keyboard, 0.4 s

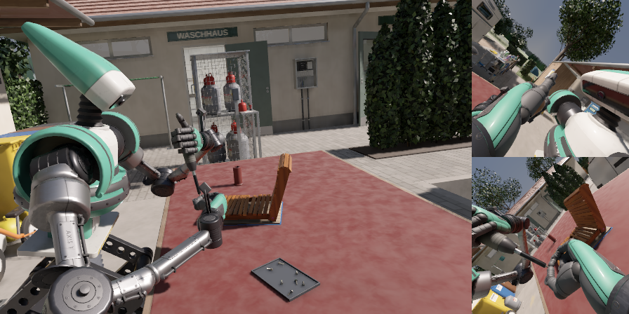R -142 332 933, -66 3 75, 75 -2 66, 0, tips 17 41 106, 19 53 108, 7 45 62, -10 43 56, -22 41 51. L -222 141 930, -87 -2 -50, -48 29 83, 0, tips 67 -95 79, 22 -48 82, 5 -45 80, -11 -40 77, -29 -45 77. Base. Camera 481, -2 22 97, 100 9 0

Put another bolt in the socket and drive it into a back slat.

R> s1
